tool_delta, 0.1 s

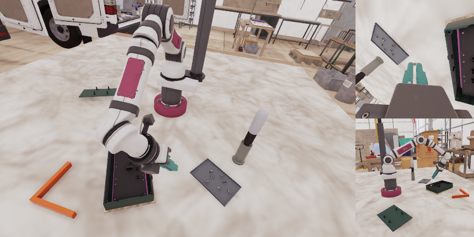R 25 417 291, 47 83 31, -88 41 22, 6. Camera 1258, 6 62 78, 99 -10 0

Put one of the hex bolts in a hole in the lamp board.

R513530466495526478494
